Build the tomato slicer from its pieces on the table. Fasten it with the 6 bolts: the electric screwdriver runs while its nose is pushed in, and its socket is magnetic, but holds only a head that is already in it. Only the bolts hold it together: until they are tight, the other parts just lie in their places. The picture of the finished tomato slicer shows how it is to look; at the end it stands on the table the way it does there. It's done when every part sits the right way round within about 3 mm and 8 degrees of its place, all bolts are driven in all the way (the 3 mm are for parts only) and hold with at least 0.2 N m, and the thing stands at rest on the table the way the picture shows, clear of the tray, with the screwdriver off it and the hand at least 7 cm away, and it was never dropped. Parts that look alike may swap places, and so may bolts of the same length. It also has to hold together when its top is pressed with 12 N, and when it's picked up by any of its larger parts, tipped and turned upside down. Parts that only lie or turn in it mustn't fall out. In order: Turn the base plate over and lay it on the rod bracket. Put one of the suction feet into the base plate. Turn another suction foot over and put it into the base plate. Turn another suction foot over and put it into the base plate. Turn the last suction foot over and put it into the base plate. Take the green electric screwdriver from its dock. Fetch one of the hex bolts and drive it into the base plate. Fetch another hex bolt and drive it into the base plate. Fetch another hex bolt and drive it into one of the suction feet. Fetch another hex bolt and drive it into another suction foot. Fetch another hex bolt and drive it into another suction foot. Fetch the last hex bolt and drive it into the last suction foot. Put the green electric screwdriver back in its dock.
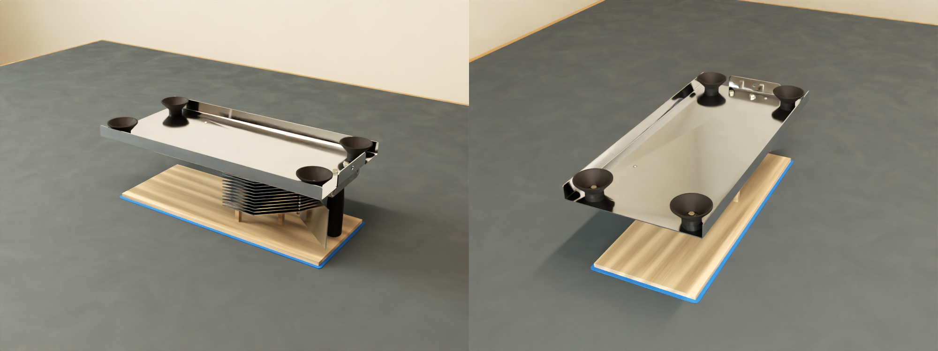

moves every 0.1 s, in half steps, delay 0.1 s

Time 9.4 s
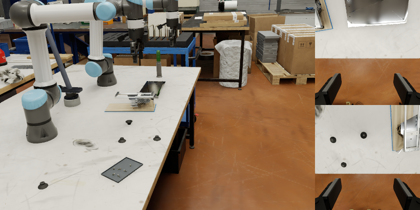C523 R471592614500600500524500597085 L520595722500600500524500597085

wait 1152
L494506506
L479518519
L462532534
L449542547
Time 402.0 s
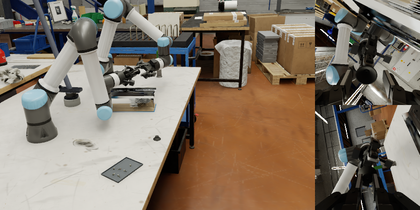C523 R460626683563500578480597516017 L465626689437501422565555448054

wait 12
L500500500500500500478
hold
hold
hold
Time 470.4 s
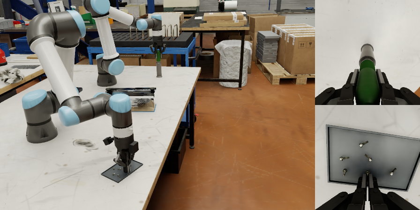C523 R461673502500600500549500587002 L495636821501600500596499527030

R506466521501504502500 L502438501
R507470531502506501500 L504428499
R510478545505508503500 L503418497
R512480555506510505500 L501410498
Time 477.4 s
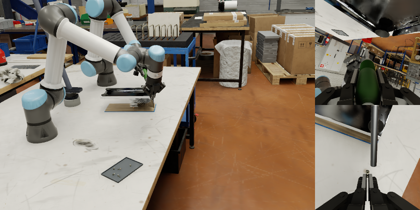C523 R487642622488589544596500527002 L477625663525542413585534541030

R507496510
R502496506
R501496504
R499498502
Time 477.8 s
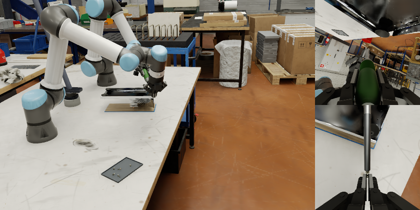C523 R488641624487588546596500527002 L477625663525542413585534541030

R499498502
R499500504
hold
R499502504
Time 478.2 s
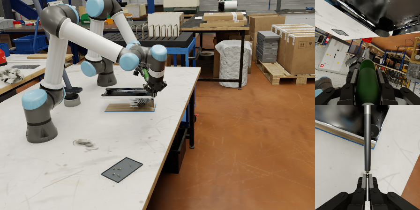C523 R488641625487588546596500527002 L477625664525542413585534541030

R499502504
R499504504
R499500504493500496500
R499496502481500493500
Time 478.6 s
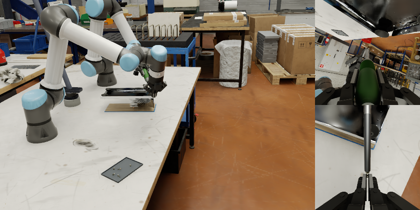C523 R488642625487588545596500527002 L477625664526543413585534541030

R499494504475500493500
R499496504473500494500
R499494502475500493500
R499494502479500494500 L501498498499502496500
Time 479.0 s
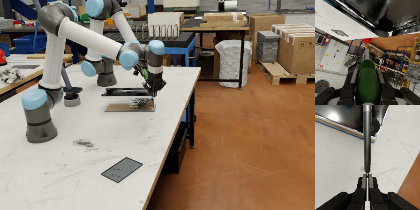C523 R488641625492596528596500527002 L477625664526542413585534541030

R499496502486500496500 L501500498507516469500
L499500498517534432500
R499500504 L499502498523544411500
L501502498526546406500
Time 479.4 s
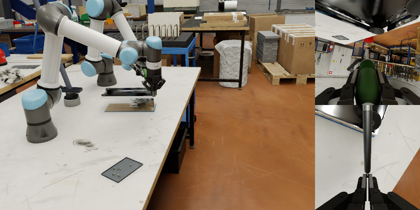C523 R488640625494598520596500527002 L477625664525542413596500528030

R499500504 L501500496526546406500
L499500496525544409500
L499500498515530439500
L499500498505512475500
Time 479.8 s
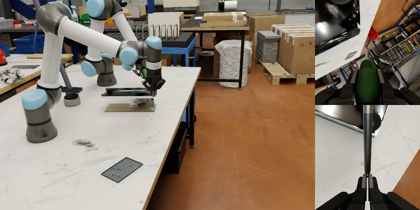C523 R488640626494598520596500527002 L477625664525541412577437492030

hold
L499500498
hold
hold
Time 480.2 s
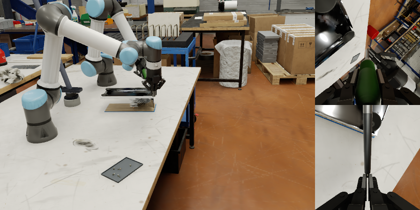C523 R488640626494598520596500527002 L477625664525541412573433489030

hold
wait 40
R499500502502500499504
hold
R500500500
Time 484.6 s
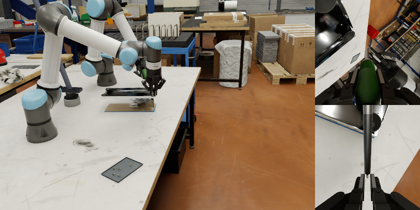C523 R487640626495598520596500527010 L477625663525541412574433489030

R501502496
R503502489500498500500 L499496504
R506496471500494500500 L496486522502498501500
R507492454499490498500 L493476533506494506500
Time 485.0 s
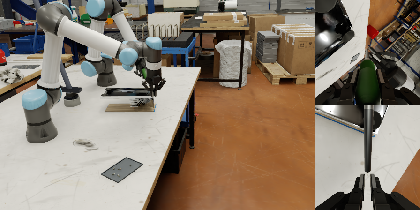C523 R488640623494598520596500529010 L477624665525542413574433489030

R501496449498480494500 L498476528514488512500
R492504454500470492500 L505480515522484516500
R489508455500464492500 L508480506524480518500
R489510457500464492500 L507480504524480518500
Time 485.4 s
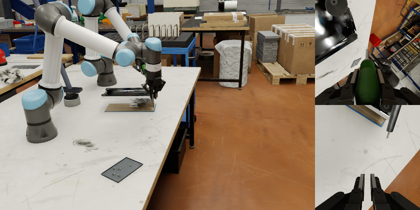C523 R487640612495598519588495548010 L477620669528556422582444490030

R491510457499464490500 L507480502524480518500
R489510457499464490500 L507480502522480518500
R487508456498464492500 L507480504522480518500
R487508458498464492500 L507478504525480520500
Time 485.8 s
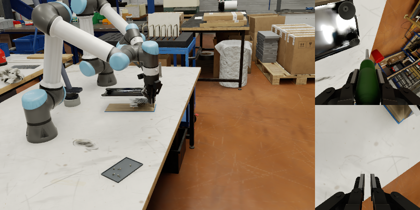C523 R485643603497598518571490570010 L479616670529572437590458494030

R489510457498464492500 L507478504525480520500
R489512457498464492500 L507478504522480518500
R489512457498464492500 L507480502522482518500
R489512457498464492500 L507478502522482518500
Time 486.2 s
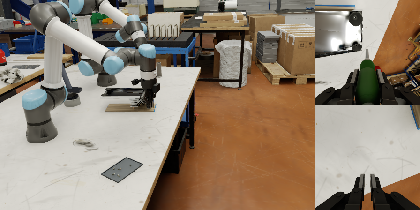C523 R483645595498599516551487585010 L481613670526585453596471500030

R487512456498464494500 L507478504522482518500
R487510458498464494500 L509478503522482518500
R489510457498464492500 L509480503524482518500
R490512459496464493500 L507480502524480518500
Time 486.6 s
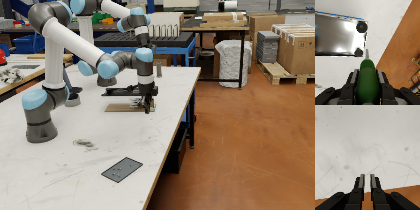C523 R480647584500599514522486597010 L483608671517595475598485511030

R492512459496464495500 L506480500522480518500
R492510459496464495503 L506480500522482518500
R489510457496462495500 L504486501522484518500
R487510458496462495500 L504496501517486516500
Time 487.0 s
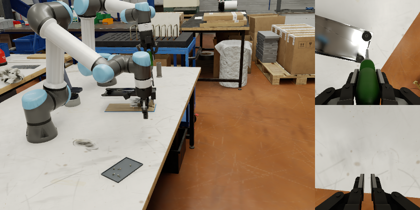C523 R478650575500599512493488599013 L484604672506600494597495523030

R487512458496464495496 L504514501511490509500
R489510457496464495500 L504526499506496505500
R489510457497464497500 L502520499
R489510457497464497500 L500506500
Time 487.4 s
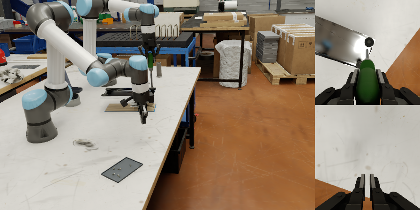C523 R475652566500599510466491594008 L484608672501600500596499527030

R489512457497464497500
R490512455496464495500
R490510455497464497500
R489508455497464497500
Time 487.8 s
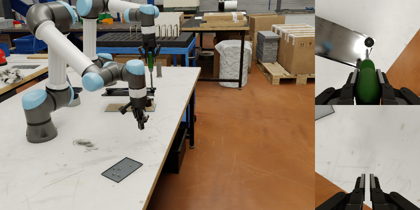C523 R473654556501600508441494581008 L484608672502600499596499527030

R489510455497462497500
R489512455497462497500
R489512457495464497500
R489510457495464497500
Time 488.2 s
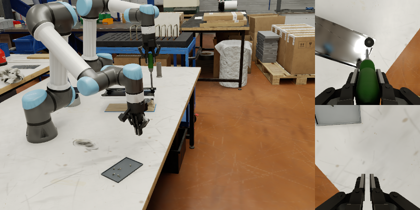C523 R470657546501600506421497561008 L484608672502600499596499527030

R492510459498464499500
R490510459498464499500
R490510461496464499500
R490510459496462499500
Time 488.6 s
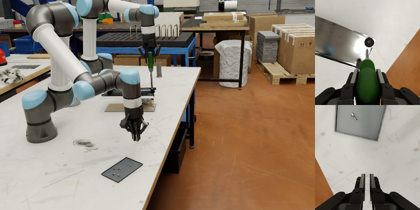C523 R468659537501600504407499537008 L484608672502600499596499527030

R489510457498462499500
R488508453498464499500
R489510455496464499500
R489510455496464499500
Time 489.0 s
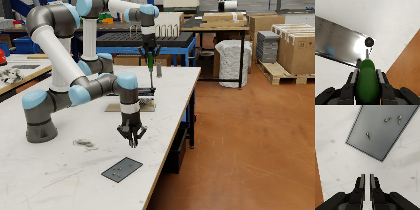C523 R466661528500600502400500509008 L484608672502600499596499527030

R489510455498462499500
R490510455498464501500
R490512461496466501500
R490518467496470501500
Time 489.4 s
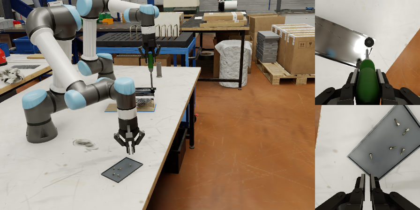C523 R463663518500600501402500482008 L484608672502600499596499527030

R492530480498482501500
R498534492499492498500
R499522498
R500506500498498501500
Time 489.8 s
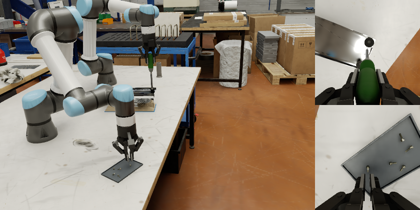C523 R462669516500600500404500473008 L484608672502600499596499527030

R500498500498500501500
hold
hold
hold
hold
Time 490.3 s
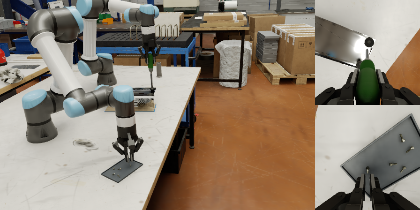C523 R462669516500600500404500473008 L484608672502600499596499527030

hold
hold
hold
hold
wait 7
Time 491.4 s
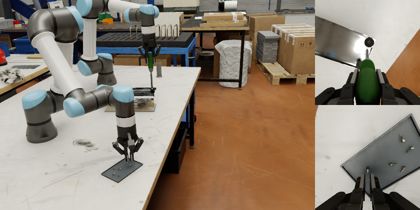C523 R462669516500600500404500473008 L484608672502600499596499527030

hold
hold
hold
hold
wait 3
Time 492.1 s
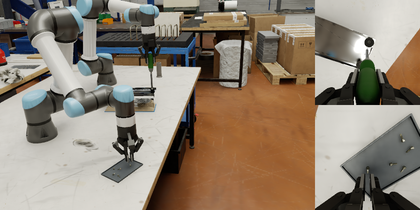C523 R462669516500600500404500473008 L484608672502600499596499527030

hold
hold
hold
hold
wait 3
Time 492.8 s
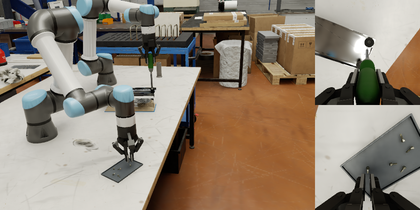C523 R462669516500600500404500473008 L484608672502600499596499527030

hold
hold
hold
hold
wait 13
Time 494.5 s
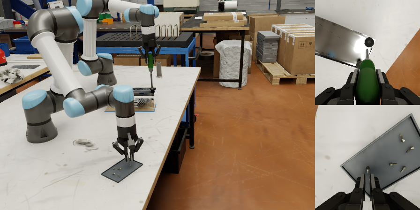C523 R462669516500600500404500473008 L484608672502600499596499527030

hold
hold
hold
hold
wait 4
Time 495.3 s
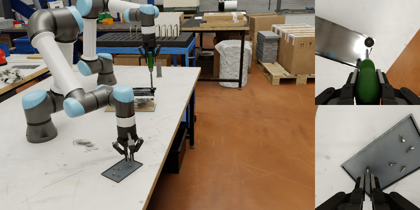C523 R462669516500600500404500473008 L484608672502600499596499527030

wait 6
L500500500
L500504500
L499510502
L501512502
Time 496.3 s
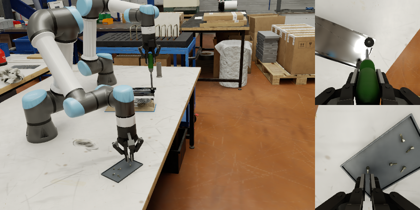C523 R462669516500600500404500473008 L484609672501600499596499527030

L502512499
L499510498
L500506500
L500504500
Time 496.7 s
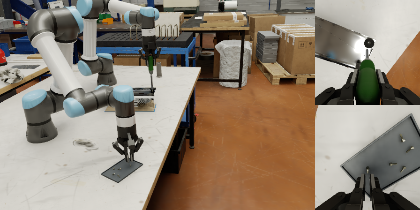C523 R462669516500600500404500473008 L484611672501600499596499527030

L500504500
hold
L500500500
hold
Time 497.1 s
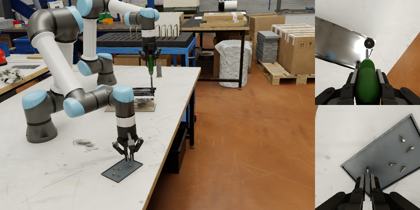C523 R462669516500600500404500473008 L484612672501600499596499527030

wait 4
L500500500
L500504500
hold
hold
hold
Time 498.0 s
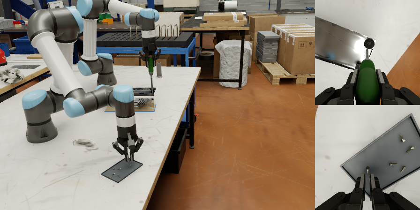C523 R462669516500600500404500473008 L484613672502600499596499527030

hold
hold
hold
L500502500
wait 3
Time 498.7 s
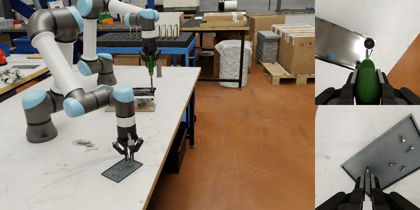C523 R462669516500600500404500473008 L484614672502600499596499527030

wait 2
L500500500
L500504500
L500508500
L500508500
L498508501
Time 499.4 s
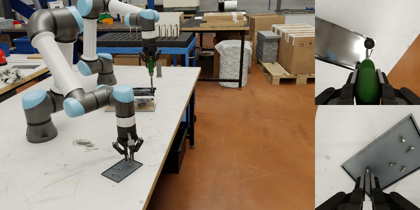C523 R462669516500600500404500473008 L484614672502600499596499527030

L498508501
L500510500
L500510500
hold
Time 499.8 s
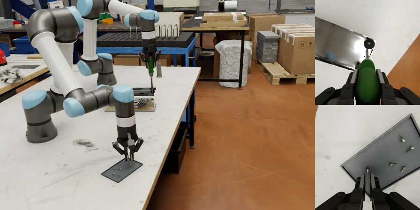C523 R462669516500600500404500473008 L484615672502600499596499527030

hold
hold
hold
hold
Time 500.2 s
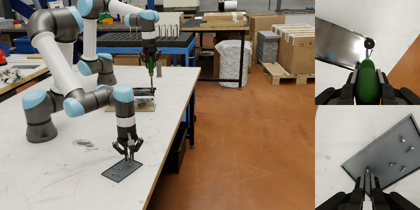C523 R462669516500600500404500473008 L484615672502600499596499527030

hold
L500510500
hold
L498510501
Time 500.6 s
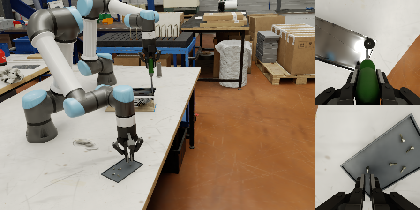C523 R462669516500600500404500473008 L484615672502600499596499527030

L498510501
hold
R500504500 L500510500
R501510502
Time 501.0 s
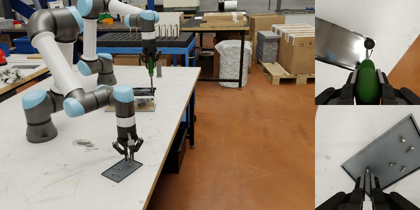C523 R462669515500600500404500473008 L484615672502600499596499527030

R499514502 L500510500
R498512501
R500508500 L500512500
R500508500
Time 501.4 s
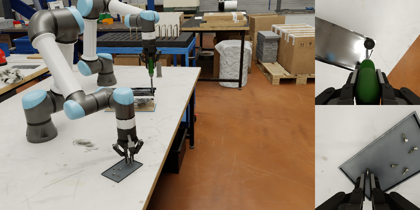C523 R462672516500600500404500473008 L484616672502600499596499527030

R500506500
R500504500
R500502500
L498510501
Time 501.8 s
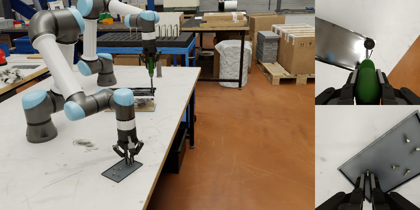C523 R462673516500600500404500473008 L484616672501600499596499527030

hold
L498512501
hold
L500510500
